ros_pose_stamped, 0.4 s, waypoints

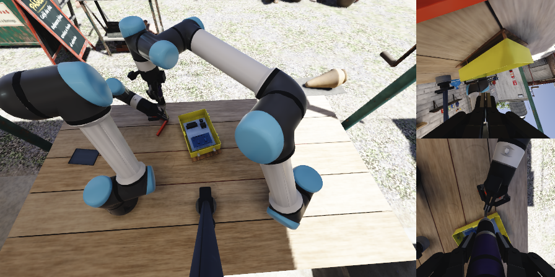R 454 191 325, 1 -1 -100, 99 -14 1, 44. L 469 208 138, -41 -85 -34, 83 -50 24, 1. Camera -94 -4 847, 50 -3 -87, -6 -100 0
right_pose: {position: {x: 0.4542, y: 0.1906, z: 0.3247}, orientation: {x: 0.756, y: 0.655, z: 0.000, w: 0.007}}
right_gripper: {position: 0.0436}
left_pose: {position: {x: 0.4692, y: 0.2085, z: 0.1378}, orientation: {x: 0.743, y: 0.343, z: -0.444, w: 0.365}}
left_gripper: {position: 0.0014}

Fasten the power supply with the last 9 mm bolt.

right_pose: {position: {x: 0.4555, y: 0.1895, z: 0.3253}, orientation: {x: 0.756, y: 0.655, z: 0.000, w: -0.001}}
right_gripper: {position: 0.0347}
left_pose: {position: {x: 0.4680, y: 0.2090, z: 0.1381}, orientation: {x: 0.717, y: 0.397, z: -0.492, w: 0.293}}
left_gripper: {position: 0.0000}
